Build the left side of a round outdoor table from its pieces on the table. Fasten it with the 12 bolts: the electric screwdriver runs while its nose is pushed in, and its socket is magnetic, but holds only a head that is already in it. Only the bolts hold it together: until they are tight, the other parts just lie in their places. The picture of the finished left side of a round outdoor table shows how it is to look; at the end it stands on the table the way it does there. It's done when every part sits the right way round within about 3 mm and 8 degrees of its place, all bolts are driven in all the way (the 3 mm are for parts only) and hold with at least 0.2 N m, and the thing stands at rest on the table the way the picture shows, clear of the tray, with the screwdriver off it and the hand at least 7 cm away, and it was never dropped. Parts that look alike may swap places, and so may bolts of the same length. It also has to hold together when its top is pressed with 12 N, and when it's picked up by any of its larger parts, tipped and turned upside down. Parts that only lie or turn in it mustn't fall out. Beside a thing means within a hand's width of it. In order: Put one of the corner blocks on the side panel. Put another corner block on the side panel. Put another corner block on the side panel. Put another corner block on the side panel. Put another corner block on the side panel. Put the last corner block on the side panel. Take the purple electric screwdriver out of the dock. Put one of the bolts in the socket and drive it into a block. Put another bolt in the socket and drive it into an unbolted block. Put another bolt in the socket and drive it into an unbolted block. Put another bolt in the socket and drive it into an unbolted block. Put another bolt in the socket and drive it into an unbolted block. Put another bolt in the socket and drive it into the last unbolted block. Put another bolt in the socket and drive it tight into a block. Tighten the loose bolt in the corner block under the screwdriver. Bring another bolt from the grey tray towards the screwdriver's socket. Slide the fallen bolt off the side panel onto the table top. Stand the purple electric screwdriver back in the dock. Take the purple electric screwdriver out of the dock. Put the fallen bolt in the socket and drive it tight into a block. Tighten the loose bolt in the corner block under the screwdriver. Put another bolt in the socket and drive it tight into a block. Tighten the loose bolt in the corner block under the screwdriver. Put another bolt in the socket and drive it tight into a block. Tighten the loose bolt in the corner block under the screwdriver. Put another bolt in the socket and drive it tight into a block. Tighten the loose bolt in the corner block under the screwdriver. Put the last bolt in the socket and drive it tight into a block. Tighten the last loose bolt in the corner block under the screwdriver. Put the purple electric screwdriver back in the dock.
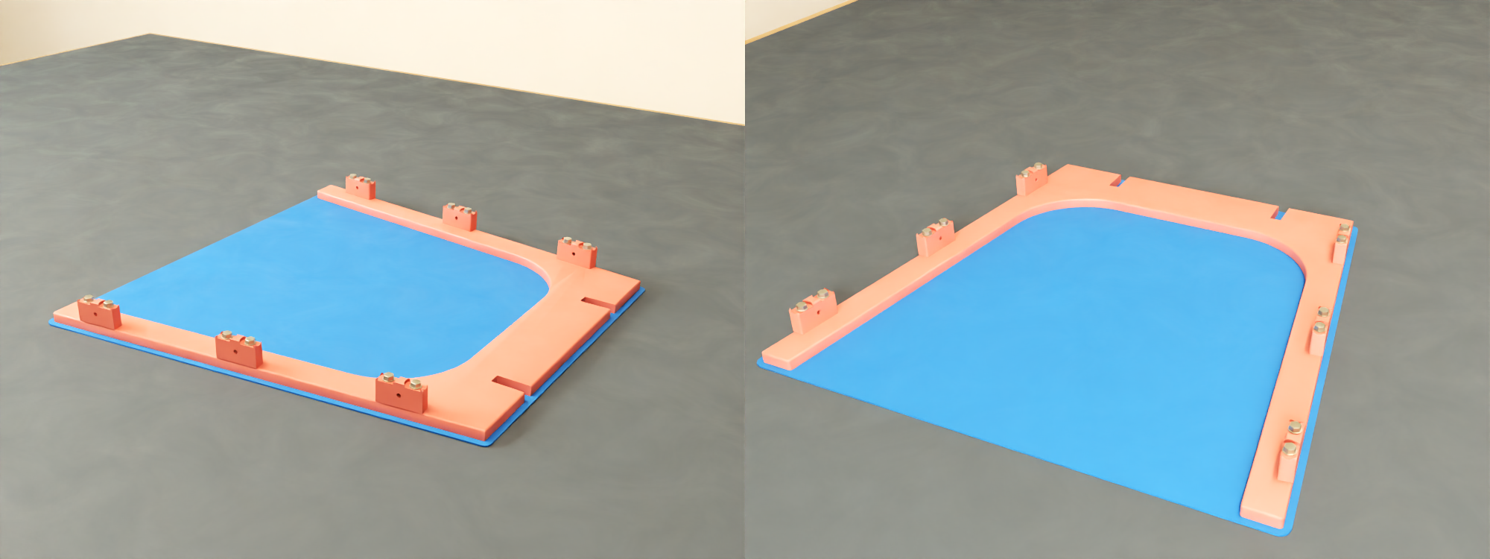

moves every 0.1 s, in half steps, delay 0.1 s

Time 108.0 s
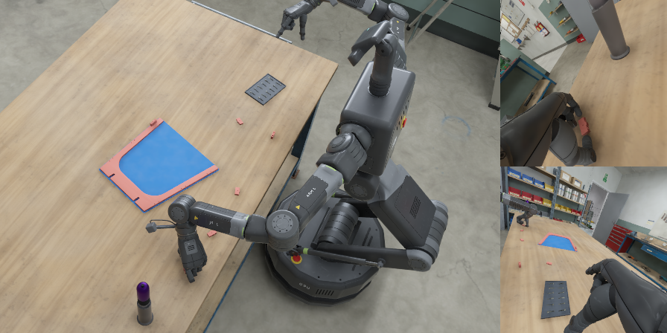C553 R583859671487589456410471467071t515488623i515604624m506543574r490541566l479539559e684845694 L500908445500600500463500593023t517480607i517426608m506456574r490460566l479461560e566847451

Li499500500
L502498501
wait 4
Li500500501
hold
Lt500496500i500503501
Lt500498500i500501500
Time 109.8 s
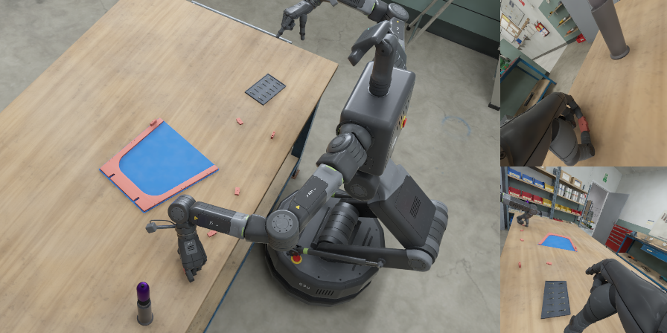C553 R583859671487589456410471467071t515488623i515604624m506543574r490541566l479539559e684845694 L500908445500600500463500593013t517473605i518432606m506456569r490460561l479461555e566847451

Li500506499m500500497r500499497l500499498
Lt501494499m500500497l500499498
Li501506498m500500497
Lm500499498r500499499l500499499
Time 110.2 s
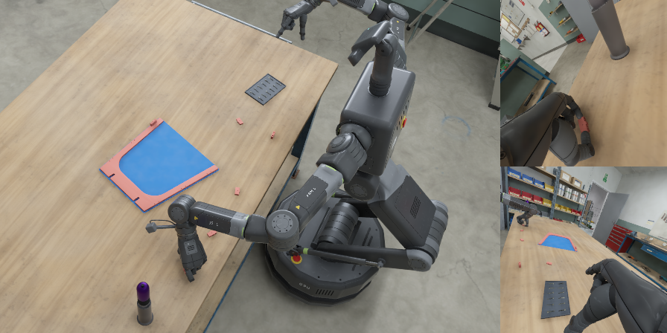C553 R583859671487589456410471467071t515488623i515604624m506543574r490541566l479539559e684845694 L500908445500600500463500593013t517473606i517433607m506456565r490459558l479460553e566847451

Lm500499498l500499499
Lr499499499
Lr499499499l500499499
Lt500494498
Lr500498499
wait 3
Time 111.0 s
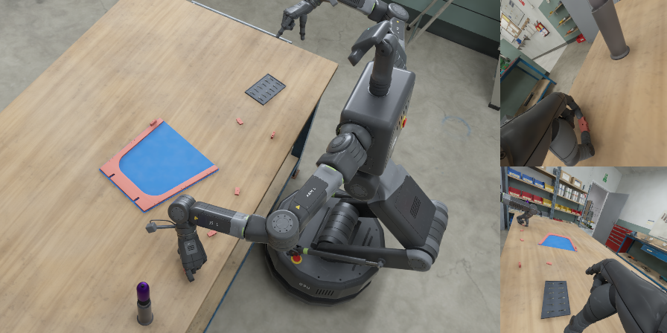C553 R583859671487589456410471467071t515488623i515604624m506543574r490541566l479539559e684845694 L500908445500600500463500593014t517472606i517433607m506455563r490457556l478458551e566847451

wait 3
R498498496t500508501i500496501 L503494500
R492496488499498502500t500513502i500490501 L503482500
R482492475t500514502i500488501 L503466503502500501500
R470486460496496502500t500510501i500491500 L503448513503504503500
R460480444495494503500i500491499 L505438532508510506500
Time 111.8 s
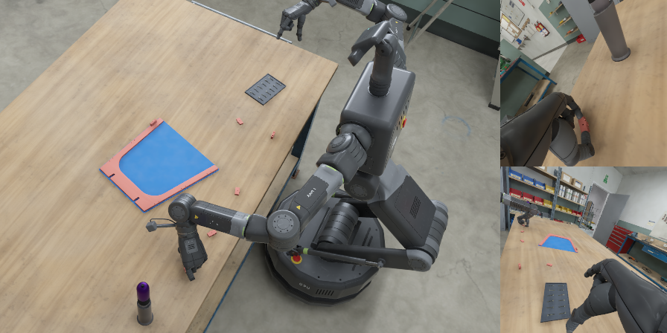C553 R581858669487589456411470466055t515499624i515594626m506543574r490541566l479539559e682847694 L500906445500600500464500593013t517473606i517433607m506455563r490457556l478458551e567846450

R449478427493492505500i500490500 L507442565516520513500
R442478416492490506500t500487498i500489500 L511450591525528517500
R439478414491490505500t500487499i500488500 L514462607528532520500
R439478414491490505500i500488500e411520492 L514470609528534520500
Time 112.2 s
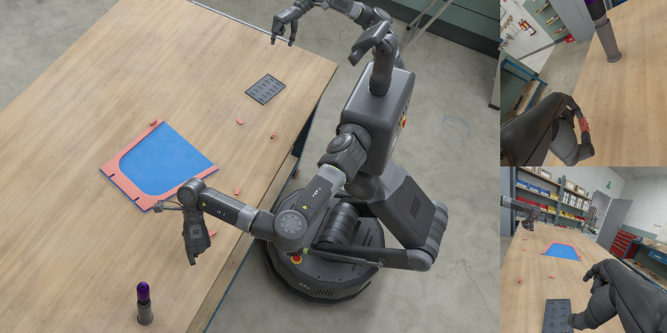C553 R571854655487587451413467463046t515502625i515582626m506543574r490541566l479539559e668853695 L501895457493599510475489596013t517473606i517433607m506455562r490457556l478458551e571840447

R439476414492490506500i500488500 L514474609528534520500
R440476412492490506500i500488500 L512474608530534520500
R439476414492492506500t500506501i500497499 L513474611530534520500
R440476418493492505500t500513502i501494498m500500497r500500498l500501498 L511474613530534520500
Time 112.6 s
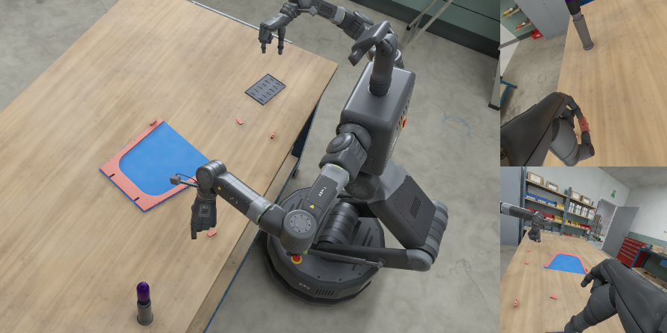C553 R559850638489583446417462459049t515492624i515568626m506543574r490541566l479539559e650857692 L503889479484594530500469595013t517473606i517433607m506455562r490457556l478458551e575835444

R449478427493492505500t500517501i501492497r500500497l501500497 L511476613529534521500
R457482439493494505500i501492498m500500497l501500497 L510476611531534522500
R470488455495496503500m500500497r500500497l501501498 L511476613529534521500
R480488468t500504500i500496500m500500497r500500497l500500498 L511474613529536521500
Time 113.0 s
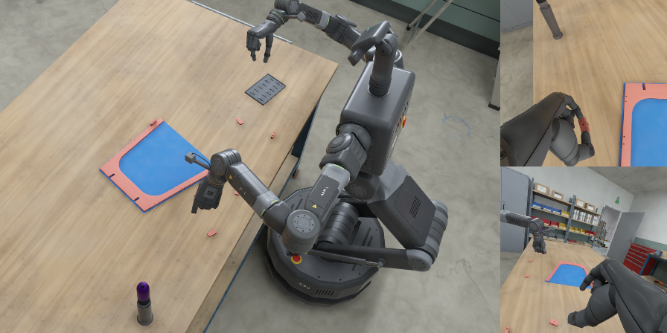C553 R548846623490580441421458456029t515508626i516560623m506543571r490541563l479539557e634859687 L504885502481584552527454585013t517472606i517433607m506455562r490457556l478458551e576833443

R487492481497498503500t500504499i500495499m500500497l500500498 L510474611529536521500
R493496489t500505499i500495499m500500497r500500497l500500498 L512474608529536518500
R498498496t501509498i501495499m500500497l500501498 L518474608526538516500
R501498498t500509499m500500497r500501497l500501498 L524474607524542515500
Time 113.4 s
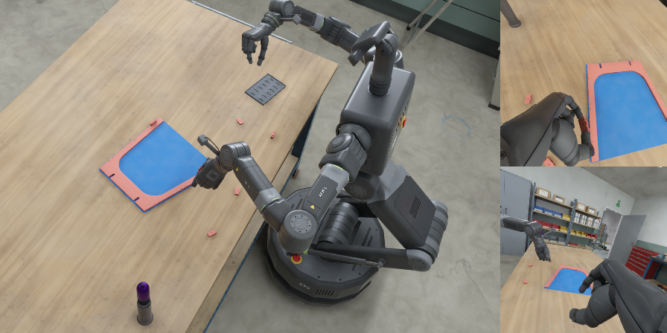C553 R544845618490579440422456455022t515512625i517555623m506543568r490540561l479540555e629859684 L506880522484571568549446568013t517472606i517433607m506455562r490457556l478458551e574836444

R501498498t500508499i500498500m500501497l500501498 L529472606521546512500
Rt500505499r499501498l500501498 L536470604517548511500e466534526
Rt500504499r499501498e500494503 L542470604515550510500
Rm500501499l500501499 L543472602514552509500
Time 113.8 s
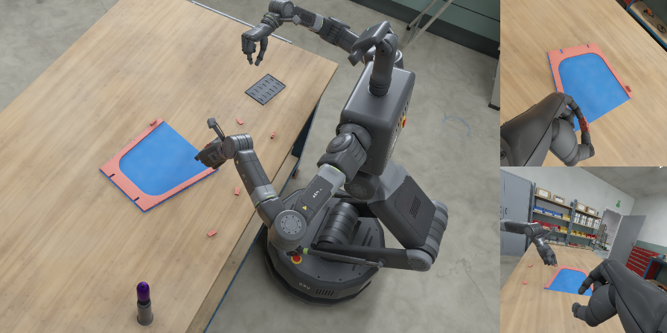C553 R544845617489579440422456456011t515522624i517552622m506544564r491541558l479541552e628859684 L511875544501559581570442541013t517472606i517433607m506455562r490457556l478458551e568843449

Rt500502500r500501499 L543474602513552506500
Rr500501499 L543472602512552507500
L545470603512552507500
Rt500501500 L545468603512554507500
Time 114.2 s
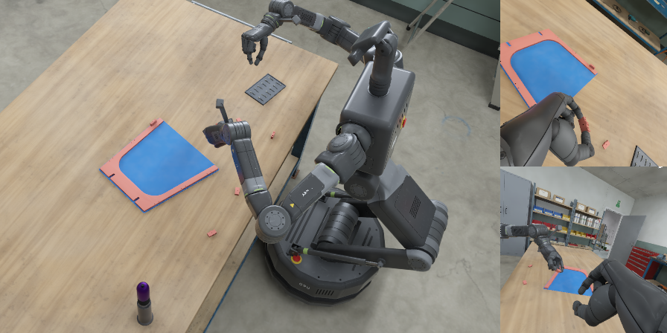C553 R544845617489579440422456456008t516525623i517552622m506545563r490542556l478542551e629858685 L521869566530552580583445505013t517472606i517433607m506455562r490457556l478458551e558851459

Rt500501500 L546468605512554507500
L548468606512554507500e447526596
L551468606512552507500
Rt500501500 L547470600512550507500
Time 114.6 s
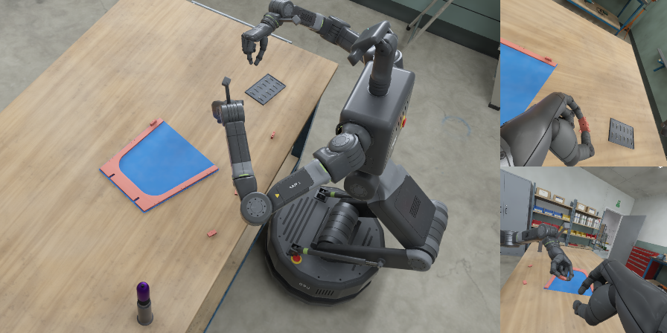C553 R544845617489579440422456456007t516526623i517552622m506545563r490543556l478542551e629858685 L531863587556548568581450469013t517472606i517433607m506455562r490457556l478458551e547859477

L542474591511544506500
L535478575509536505500
L527484556507528504500
L518488538506520502500
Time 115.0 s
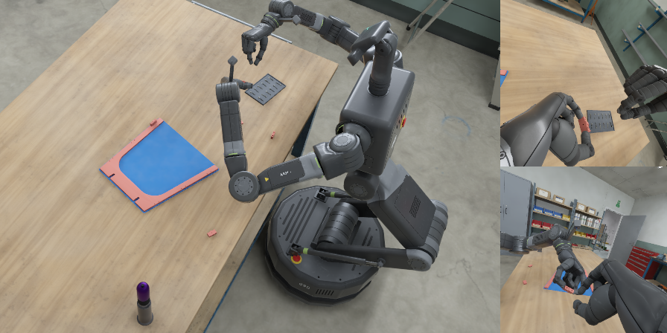C553 R544845617489579440422456456006t516527623i517552622m506545563r490543556l478542551e629858685 L540858605573546551569456442013t517472606i517433607m506455562r490457556l478458551e540861497

L512492523504512501500
L507494513502506501500
L505496507502502501500
L505496504
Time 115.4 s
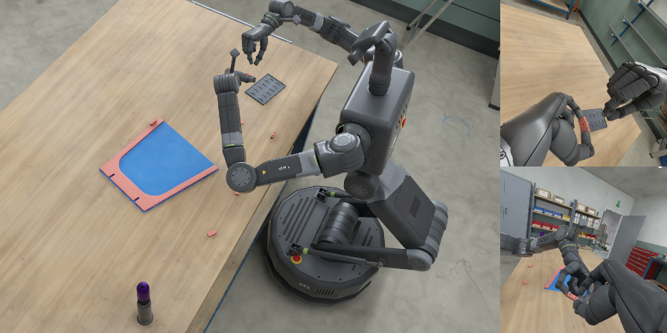C553 R544845617489579440422455456006t516527623i517552622m506545563r490543556l478542551e629858685 L543857610577546545563458434013t517472606i517433607m506455562r490457556l478458551e539861504

hold
L501496498500500500500
hold
hold
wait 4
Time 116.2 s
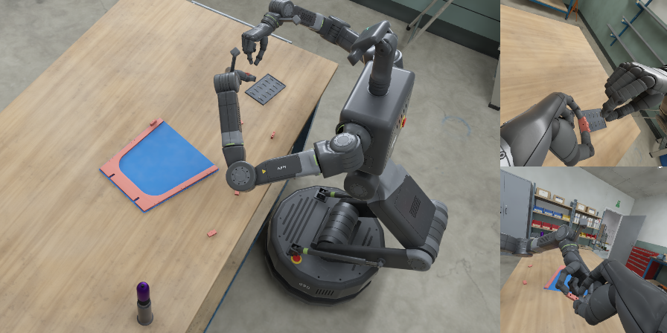C553 R544845617489579440422455456006t516527623i517552622m506545563r490543556l478542551e629858685 L543856611577546544562459434013t517472606i517433607m506455562r490457556l478458551e539861504

B499502500
B496508500
L503498497 B491518500
B486528500
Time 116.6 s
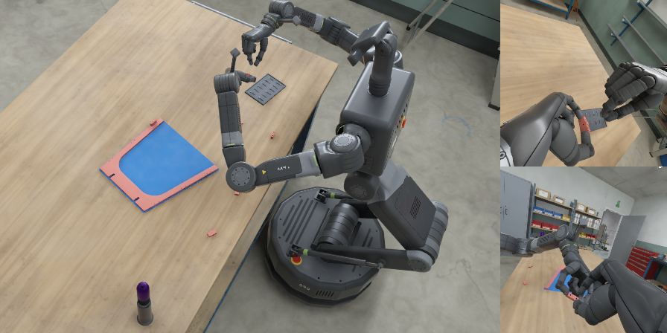C553 R544845616489579439422455456006t516527623i517552622m506545563r490543556l478542551e629858683 L543857609577546544562458434013t517472606i517433607m506455562r490457556l478458551e539861503

B481537500
B478544500
R501498498 B475551500
B473556500
